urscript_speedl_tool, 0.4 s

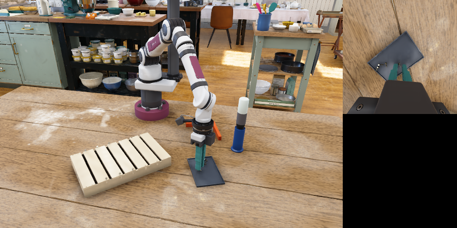R 97 585 721, -1 100 -4, -56 -4 -83, 12. Camera 1376, 0 47 88, 100 0 0

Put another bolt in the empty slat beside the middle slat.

speedl(in_tool([0.005, -0.003, -0.008, -0.08, 0.00, 1.24]), a=5)
rq_move(216)
